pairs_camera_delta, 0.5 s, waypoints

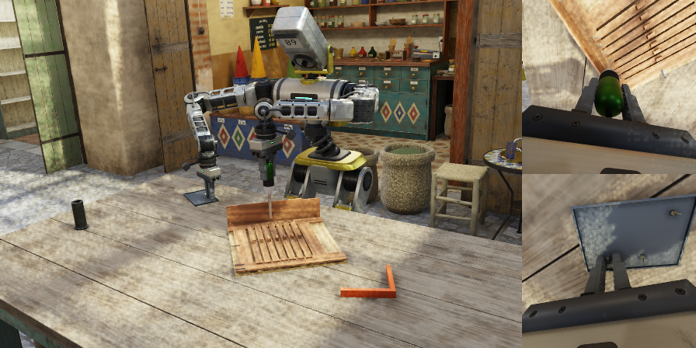R -195 84 1952, 6 95 30, -56 -22 80, 13. L 22 1 1597, 5 95 30, -60 27 -75, 36. Base. Camera 677, -6 -95 -30

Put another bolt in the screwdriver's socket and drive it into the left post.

R: position x=-6 y=+0 z=-2 rotation rx=-0.1 ry=+0.0 rz=+0.0 grip=-13 | L: position x=+0 y=-1 z=+0 grip=-10 | base forward=+0 left=+0 turn_left=+0.0
